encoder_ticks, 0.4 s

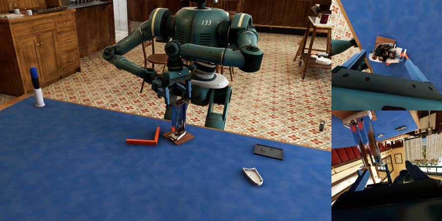R joints 30 55 -79 131 -50 -12 -91, 318 1 171, 42 90 -12, -91 42 -2, 100. L joints 82 19 -85 103 -102 103 146, 418 51 195, 8 16 -98, 90 -44 0, 110. Torso joints 402. Base. Camera 1423 456 670, -81 -37 -44, -42 91 1
2388,2672,1145,3543,1484,1913,1014,100,2985,2267,1085,3223,885,3219,3712,110,402,0,0,2048

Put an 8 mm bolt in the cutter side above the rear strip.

2727,2663,911,3509,1808,1873,895,100,3058,2299,1053,3240,962,3187,3739,110,408,0,0,2048
